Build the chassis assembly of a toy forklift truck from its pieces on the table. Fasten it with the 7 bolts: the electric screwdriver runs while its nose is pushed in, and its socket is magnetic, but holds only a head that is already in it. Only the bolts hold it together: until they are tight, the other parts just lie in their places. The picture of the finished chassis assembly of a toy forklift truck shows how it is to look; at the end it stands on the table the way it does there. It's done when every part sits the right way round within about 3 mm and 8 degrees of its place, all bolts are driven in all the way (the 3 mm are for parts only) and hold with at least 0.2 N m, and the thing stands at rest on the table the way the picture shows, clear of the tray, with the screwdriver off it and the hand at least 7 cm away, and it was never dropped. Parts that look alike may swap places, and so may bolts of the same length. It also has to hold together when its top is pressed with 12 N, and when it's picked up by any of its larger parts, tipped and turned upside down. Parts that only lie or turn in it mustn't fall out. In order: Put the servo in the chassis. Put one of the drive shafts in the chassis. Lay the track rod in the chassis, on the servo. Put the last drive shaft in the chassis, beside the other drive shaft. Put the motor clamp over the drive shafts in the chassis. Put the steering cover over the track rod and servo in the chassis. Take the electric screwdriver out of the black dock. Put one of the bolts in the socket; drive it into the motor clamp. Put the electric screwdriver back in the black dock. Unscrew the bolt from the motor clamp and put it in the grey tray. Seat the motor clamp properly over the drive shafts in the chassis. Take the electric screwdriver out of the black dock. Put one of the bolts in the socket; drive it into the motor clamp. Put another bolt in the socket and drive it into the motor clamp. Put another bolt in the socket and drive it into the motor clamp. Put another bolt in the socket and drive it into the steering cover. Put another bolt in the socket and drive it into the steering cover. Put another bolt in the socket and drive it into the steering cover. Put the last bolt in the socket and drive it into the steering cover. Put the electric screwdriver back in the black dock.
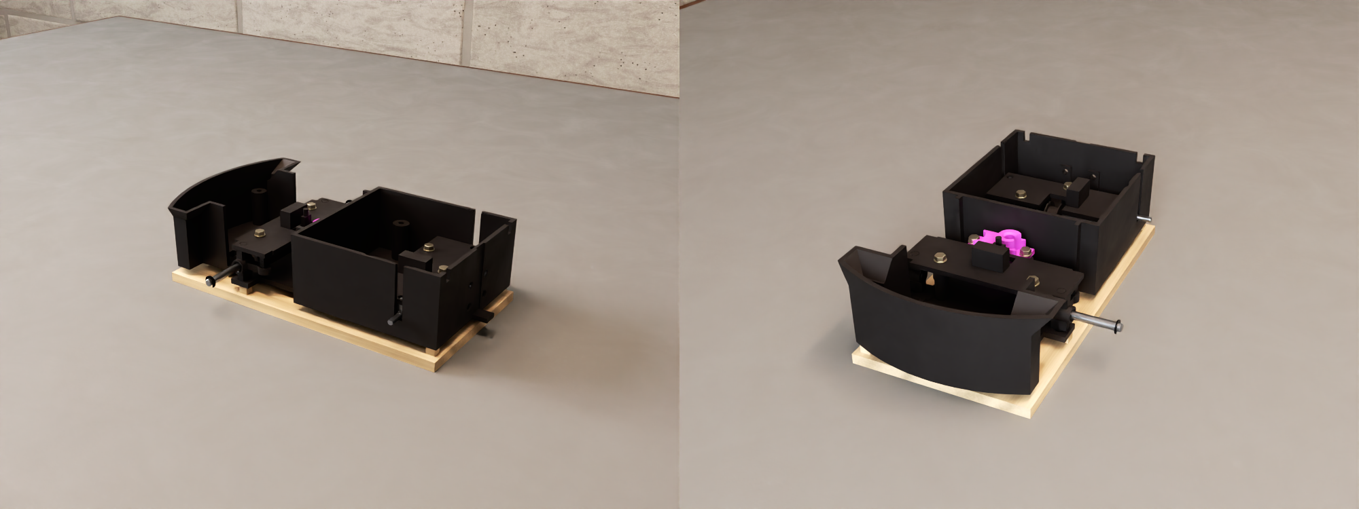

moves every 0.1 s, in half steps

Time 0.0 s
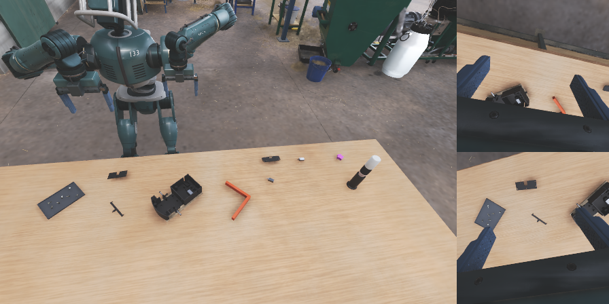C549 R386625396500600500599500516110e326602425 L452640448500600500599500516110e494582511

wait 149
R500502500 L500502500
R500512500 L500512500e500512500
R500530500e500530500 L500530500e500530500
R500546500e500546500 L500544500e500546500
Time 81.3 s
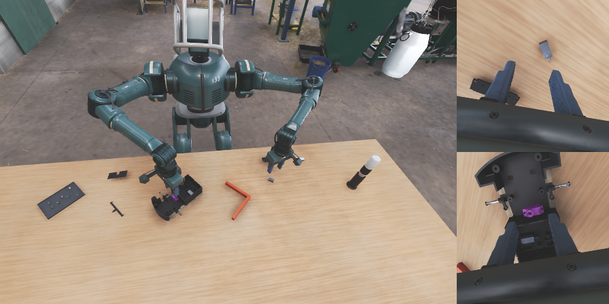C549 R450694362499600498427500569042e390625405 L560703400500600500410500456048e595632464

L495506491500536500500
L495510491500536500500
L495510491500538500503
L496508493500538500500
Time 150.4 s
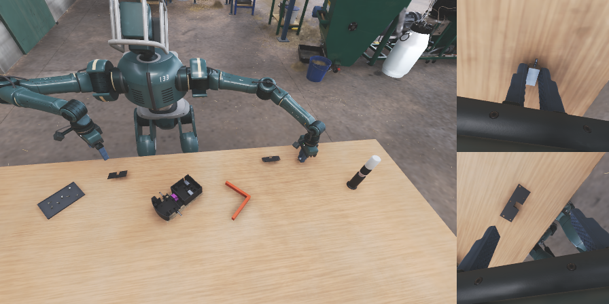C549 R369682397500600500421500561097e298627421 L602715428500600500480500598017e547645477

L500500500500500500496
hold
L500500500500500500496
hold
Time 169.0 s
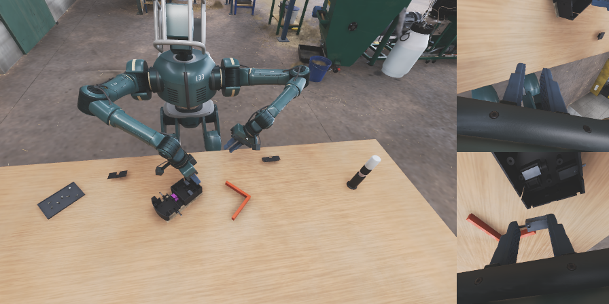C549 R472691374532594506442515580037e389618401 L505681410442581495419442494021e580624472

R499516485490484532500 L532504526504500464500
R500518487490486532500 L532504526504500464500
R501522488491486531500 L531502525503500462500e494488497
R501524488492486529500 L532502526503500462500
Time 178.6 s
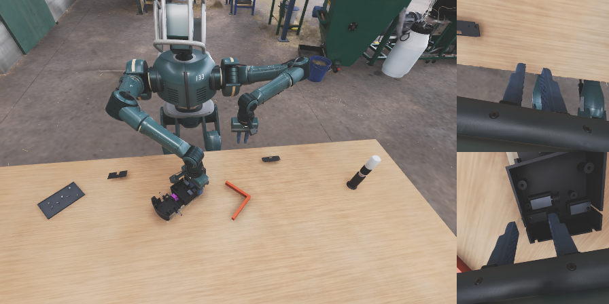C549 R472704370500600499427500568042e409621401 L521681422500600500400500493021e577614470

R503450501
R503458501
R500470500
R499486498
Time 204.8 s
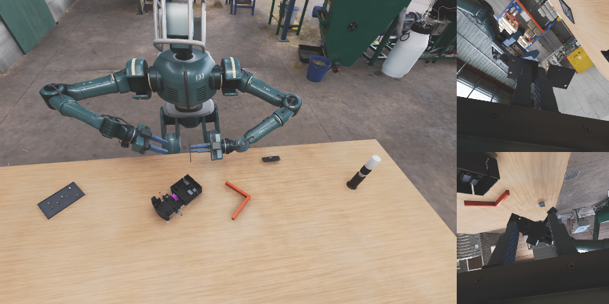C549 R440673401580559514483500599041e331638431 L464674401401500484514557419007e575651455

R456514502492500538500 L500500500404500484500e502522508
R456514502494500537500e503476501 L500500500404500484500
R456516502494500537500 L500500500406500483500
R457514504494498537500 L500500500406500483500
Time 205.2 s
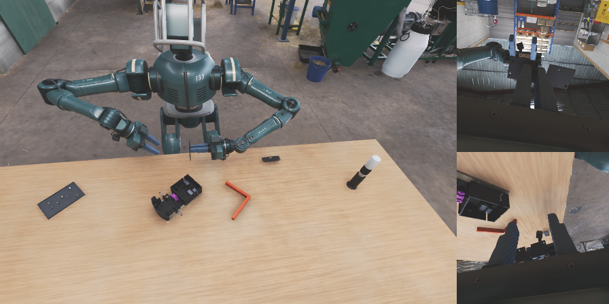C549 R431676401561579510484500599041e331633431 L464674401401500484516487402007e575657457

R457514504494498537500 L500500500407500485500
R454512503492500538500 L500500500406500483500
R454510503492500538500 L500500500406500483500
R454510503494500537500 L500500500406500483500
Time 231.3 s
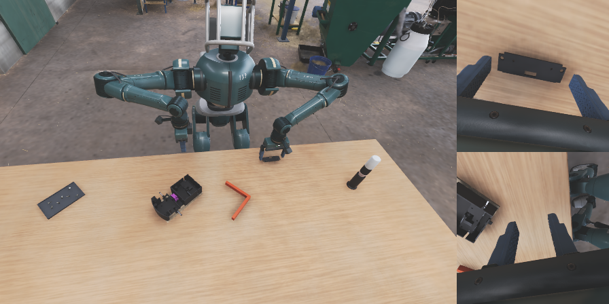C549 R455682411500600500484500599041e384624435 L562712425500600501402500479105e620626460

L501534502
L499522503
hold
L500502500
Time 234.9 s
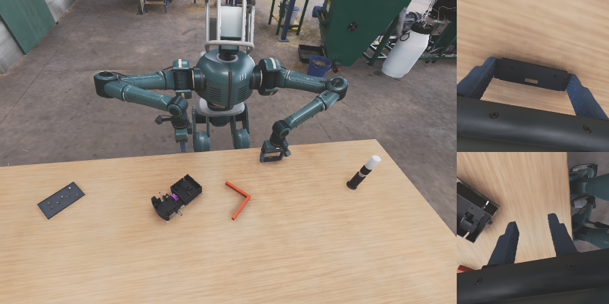C549 R455682411500600500484500599041e384625435 L562716426500600500402500479093e620629460

R507500496502504495500 L500492500
R522498491503510485500 L500478500
R534496487505514475503 L497462499501498502500
R540496486507516469500 L493446495499496507500
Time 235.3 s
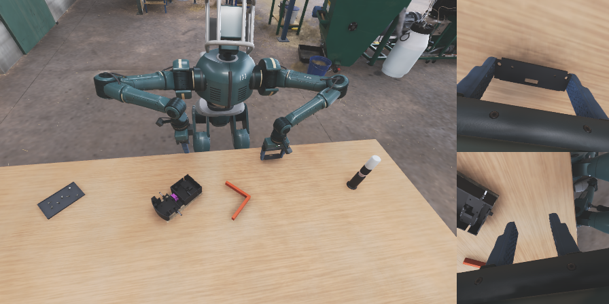C549 R461681409513599502491499600044e383626435 L561710425499600500402499478093e621627461

R540496486509516469496 L484448490498494514500
R539494484509518470500 L474462484499490523500
R539492484511518469496 L468476478498486530500
R540492486511516469500 L467480476497486533500
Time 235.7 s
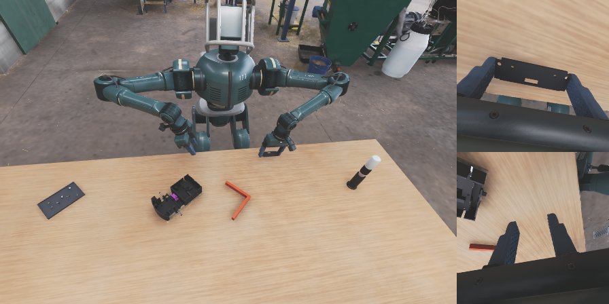C549 R469680405536593506503492600040e382629436 L556702422481598498406481471093e624627466

R540492486511516469497 L467482476498486535500
R540492486513516469500e497508499 L469484475500486534500
R539492484514516470500 L468484478499486532500
R539492484516514469500 L466482477500486534500
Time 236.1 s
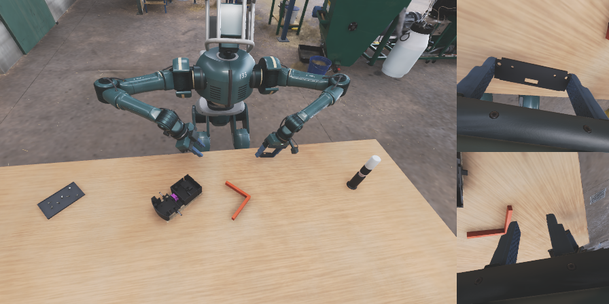C549 R478678402557582510512480597037e382631435 L549698417457590493418458461093e626630469

R537492485517514471500 L467482479501486533500
R539490484517514471500 L468480478501488533500
R539490484518514470503 L467478479502488535500
R539490484518512470500 L468478478504488534500
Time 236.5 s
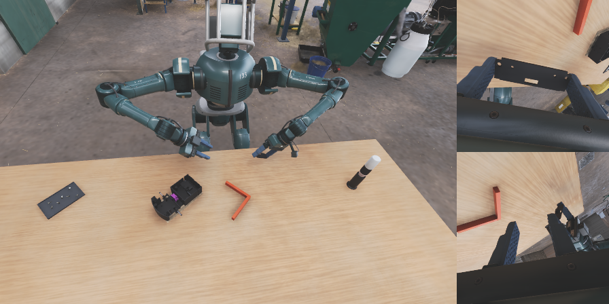C549 R486676399574566513516464592040e383635434 L542694412437577490435440453093e627635470

R536490483518510470496 L468478478504490534500
R536490483518510470500 L468478478505490536500
R537490485521510471497 L471478479505490536500
R537488485521508471500 L473478478504490534500
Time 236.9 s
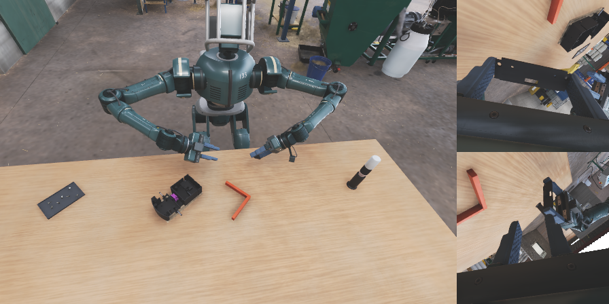C549 R494674395587546515513448584033e385641431 L535689407420558487456428447093e627640469

R536488483521508471500 L473478478506492533500
R535488484521508471500 L469478480507492535500
R535488484519506472500 L469476480508494537500
R530490484518504475500 L471476479507494535500
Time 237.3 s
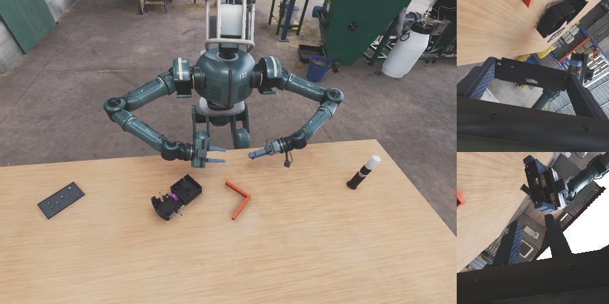C549 R502671391596524516504434575033e389648427 L529684403408537485478422441093e626648468

R521492489515504481500 L473476478509494534500
R511496494 L471476479509496536500
L472476481509498536500
R500500500 L472476481509498534500
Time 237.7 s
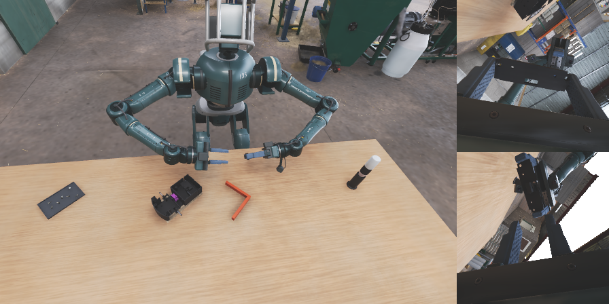C549 R504671390597518516501430572033e391652426 L523680399403516485497424436093e623658465

L474476480509498534500
L476478479509498536500
L476480481509500534500
L479480482507500530500
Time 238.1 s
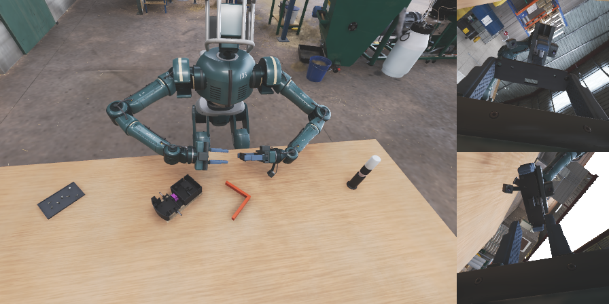C549 R504671390597518516501430572033e390652426 L517674394402490484519431430093e617668462

L486484487517502525500
L493492495538504516500
L497498499561510513500
L502500499579514513500
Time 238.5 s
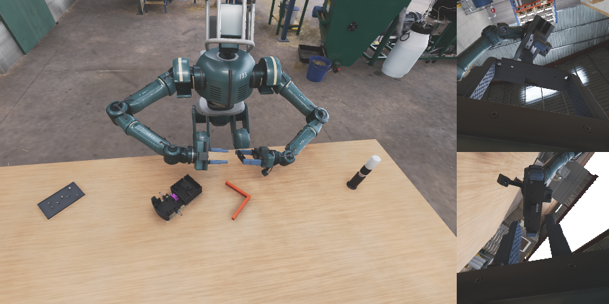C549 R504671390597518516501430572033e390652426 L516673393403482484522462410093e615671460

L502502499589516515500
L500500500591516516500e508466485
Re499496498 L498500501594518517500
L500500500593518515500
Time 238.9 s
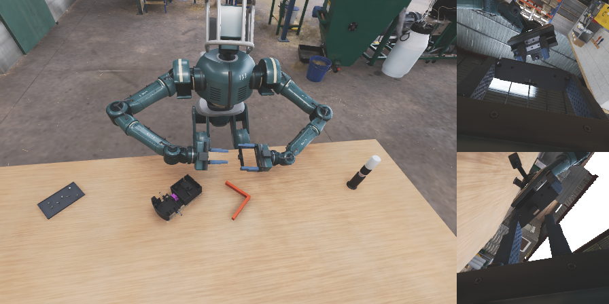C549 R504671390597518516501430572033e390652426 L516673392403482484510531406093e616664457

L500498500586516514500
L500500500569512512500
L498500501548508509500
L500500500522504504500
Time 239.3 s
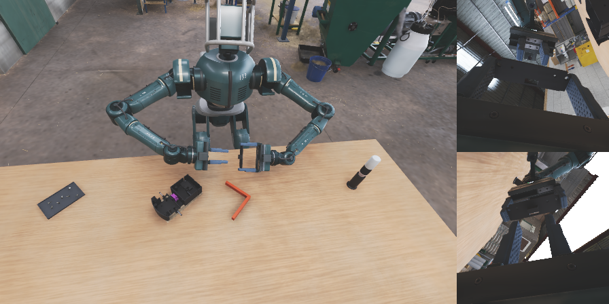C549 R504671390597518516501430572033e390651426 L516672392403482483500570428093e616660455

L500500500
hold
hold
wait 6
R505502502500500500503
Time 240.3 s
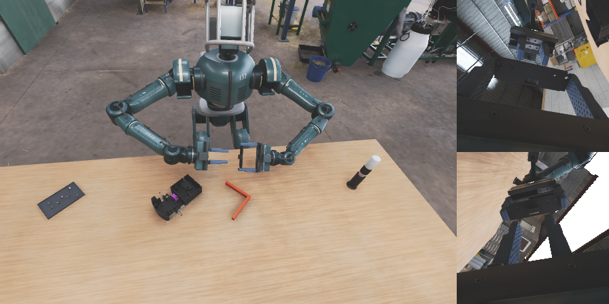C549 R504671390597518516501430572033e390651426 L516673392403483483500570429093e616659455

R515504503
R529506508500498500496
R540508508
R541508506502500499496
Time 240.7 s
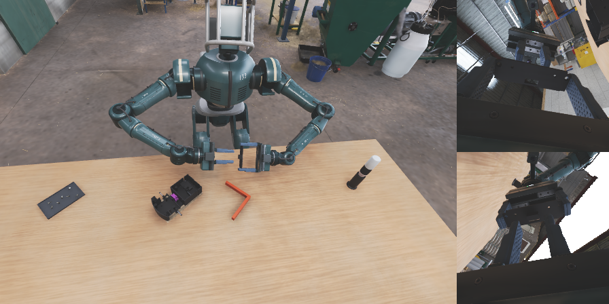C549 R510672392597518517500430572031e394652423 L516673392403483483500570429093e616659455

R536508504502500499496
R530506505
R523504506
R513502504
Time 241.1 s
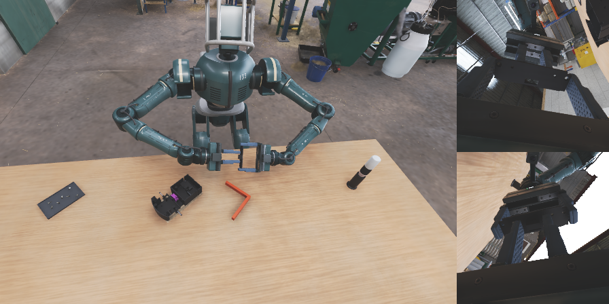C549 R517673393597517517500430571027e398653420 L516673392403483483500570429093e616659455

hold
hold
R500500500
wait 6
R504498500
R506498499
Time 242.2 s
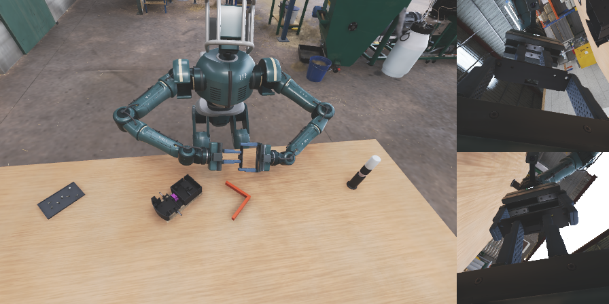C549 R517673393597517517500430571027e399653419 L516673392403483483500570429093e616659455

hold
hold
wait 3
R500498500500500500494
hold
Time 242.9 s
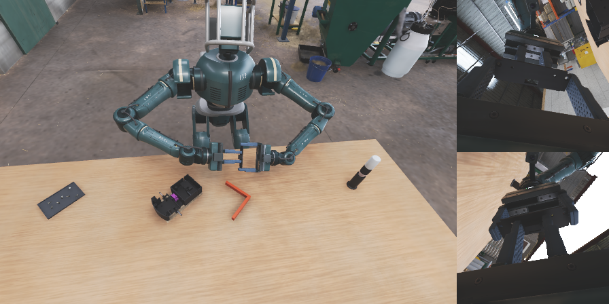C549 R518673393597517517500430571022e399653419 L516673392403483483500570429093e616659455

R500500500500500500494
hold
R501500502500500500494
hold
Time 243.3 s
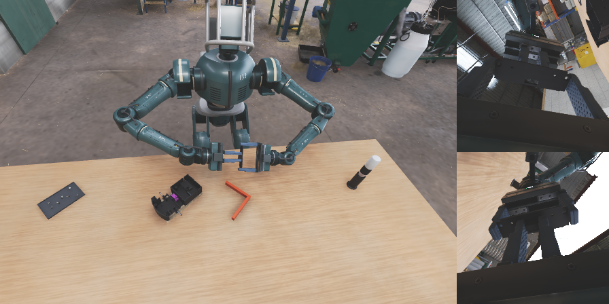C549 R518673393597517517500430571017e399653419 L516673392403483484500570428093e616659455

R500500500500500500494
hold
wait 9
L500500500500500500514
L500500500500500500509
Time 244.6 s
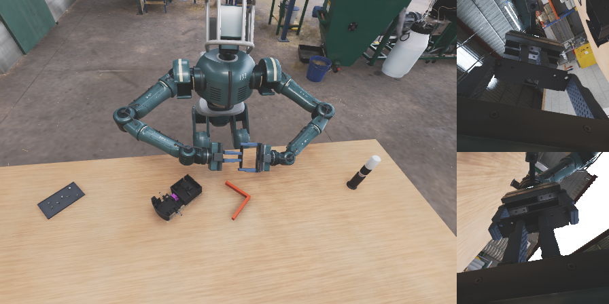C549 R518673393597517517500430571017e399653419 L516673392403483484499570429094e616659455

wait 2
R500500500
hold
L508502503
L522504504
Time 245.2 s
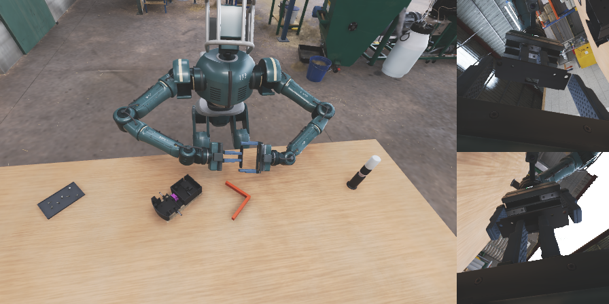C549 R518673393597517517500430571017e399653419 L517673393403483484499570428102e617659455

L539508507501500497500
L555512510500500496500
R494502497496498505500 L556512516496500488500
R482508491487496509500 L545512522493500477500
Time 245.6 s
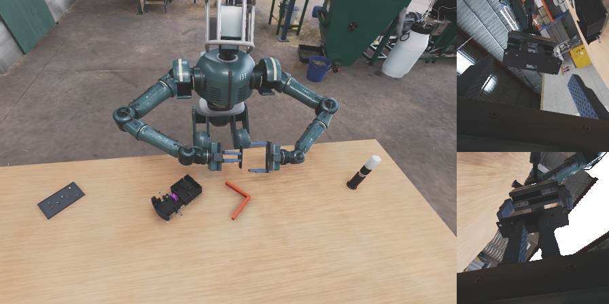C549 R517673392596520517501432573017e399653419 L528675395402489484504569427102e621657461

R469512484479494515500 L533508524492500468500
R460516480473494518500 L527508522491500466500
R459516476472492519500 L523508522491502466500
R458518475473492521500 L523508522491502464500
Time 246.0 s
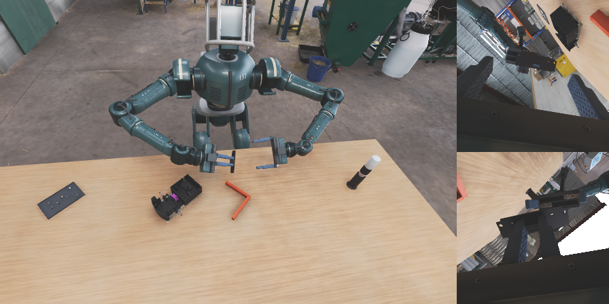C549 R508677388592536517505448585017e396647420 L534677400402513484521560423102e626647468

R459516476473490521500 L523506522491502464500
R459514478473488521500 L524506524492504463500
R460514480473488521500 L525506523493506465500
R458516479473488521500 L525506523493506465500
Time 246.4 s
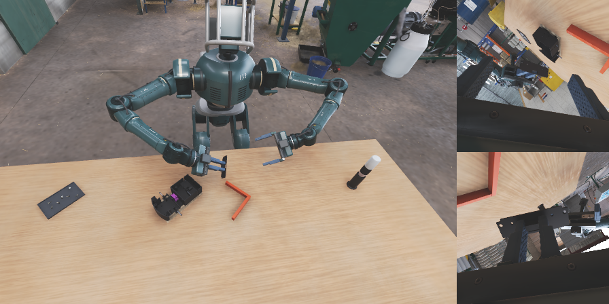C549 R501680384585551516504465594017e395641421 L538678405407534485532550419102e629638473

R458516479474486520500 L525506523493506465500
R458516479475484522500 L525506523492508463500e500454518
R458516479475484522500 L526506525493510465500
R456514480475482522500 L526504525493510465500e501474515
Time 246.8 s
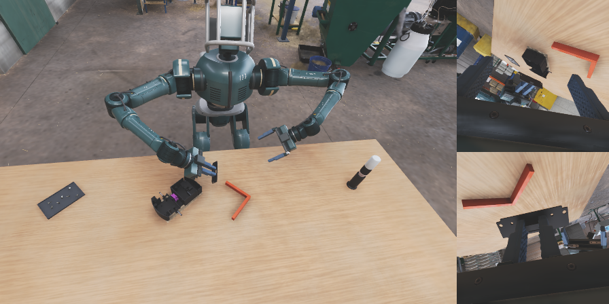C549 R490684379572568513496486599017e395638422 L545679411420559487539534414102e629629477

R455514478478482523500 L525504523493510465500
R456512476478482523500 L527504522496510466500
R456514476480480522500 L528506524496510466500
R458514475480480522500 L528504524496512466500e499490507
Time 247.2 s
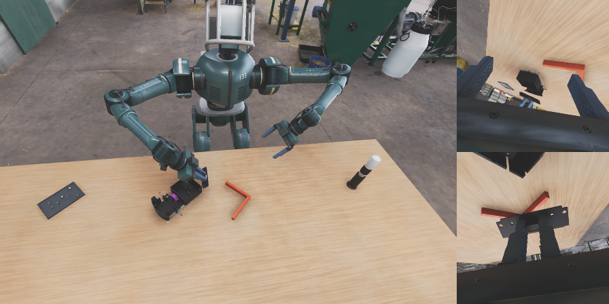C549 R480686373558581511482500598017e395634421 L551680416437577490539520410102e629624480

R459514476481480524500 L528504524498512465500
R457514477482478523500 L529506521498512465500
R455514478484478522500 L529504521498514465500
R455516478484478522500 L530502523500514466500
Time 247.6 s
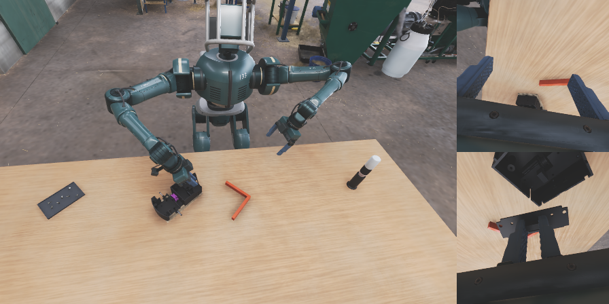C549 R470690369542590508466508594017e397632420 L557681421458591493534509406102e628621481

R455514478485476523500 L529502526500514466500
R455512478485476523500 L529502526500514466500
R457512477487476523500 L529502526503514467500
R457510477490476523500 L529500526503514467500
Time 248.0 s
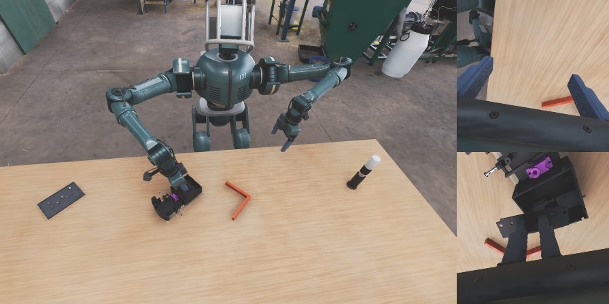C549 R461692364525597504448510585017e399631419 L564682426482598497525502403102e626616480

R454510476491474525500 L528500524504514469500e492490488
R453510479491474525500 L526498520503512471500
R455514478492476524500 L518500513502524478500
R459520478491476522500 L507500505502544490500
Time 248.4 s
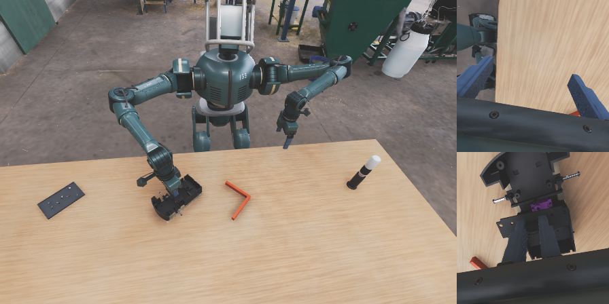C549 R451695359506600501431504573017e401630418 L568681430500600500509500400102e625613478

R468530483494482519500 L503502501501566497500
R485532492497490508500 L502500499500586500500
R495526498 L500500500500598500500
L500500500500602500500
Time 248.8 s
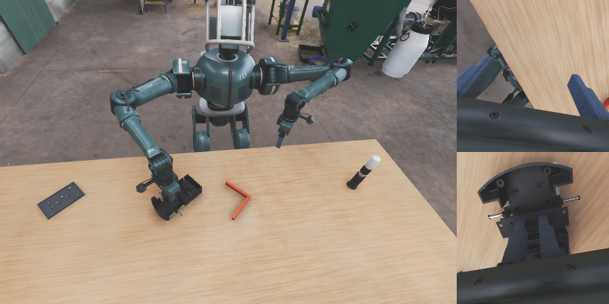C549 R448701358500600499426501568017e402632417 L568681430500600500455500411102e625616477

L500500500500604500500e502506499
L500500500500604500500
L499500498500604500500
L500500500500602500500
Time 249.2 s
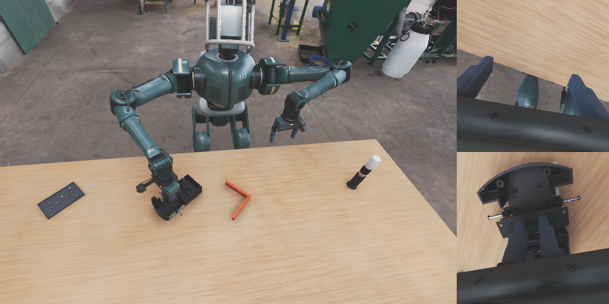C549 R448701358501600499426501568017e402632417 L569681430500600500403500477102e626618477

L500500500500604500500e503506501
L500500500500602500500
L500500500500602500500
L500500500500602500500e503506501
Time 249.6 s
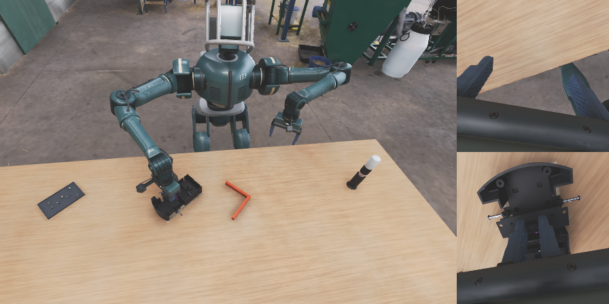C549 R448701358501600499427501568017e402632417 L569681430500600500414500552102e627620476

L500500500500604500500
L500500500500604500500
L500502500500604500500e502506499
L500500500500602500500
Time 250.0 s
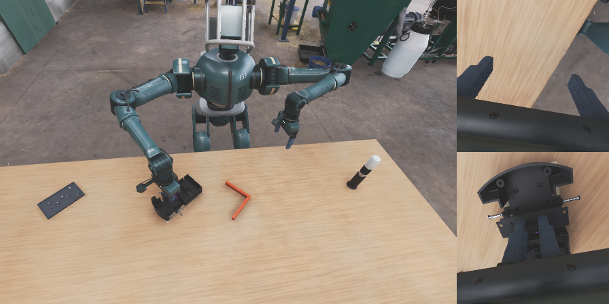C549 R448701358501600499427501568017e402632417 L569681429500600500475500597102e627621476

L500498500500604500500
L500500500500604500500
L500500500500604500500e499502498
L500500500502602499500
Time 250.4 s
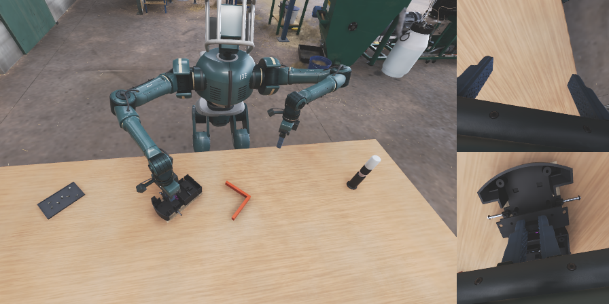C549 R448701358501600499427501568017e402632417 L568681429500600500550500586102e627623476

L500500500502604499500
L500502500500602500500
L500502500500602500500e501504502
Re504496498 L500500500500604500500
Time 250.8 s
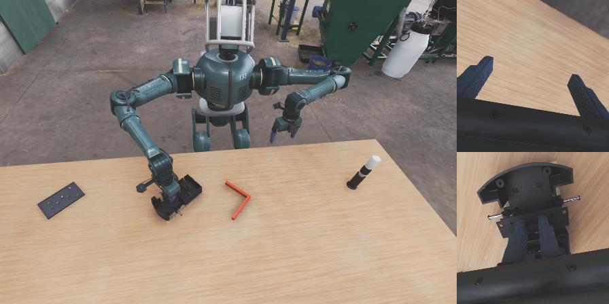C549 R448701358501600499427501568017e402632417 L568682429500600500593500536102e627624476

R500500500 L500498500500604500500
L500500500500602500500
L500502500500592500500
L500500500500578500500
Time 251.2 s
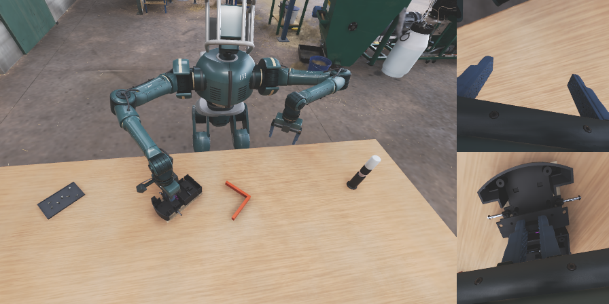C549 R448701357501600499426501568017e403631417 L568682429500600500590500457102e628626475

L501498502500554500500e500498500
L500500500500524500500
R500500500
hold
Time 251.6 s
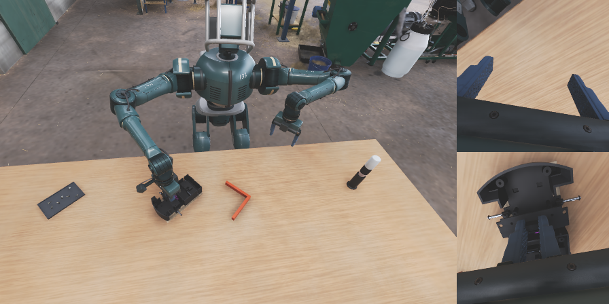C549 R448701358501600499427501568017e403631417 L568682430500600500581500442102e628626475

hold
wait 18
R500504500501500502500
R501512502499500503500
R501516502499500503500
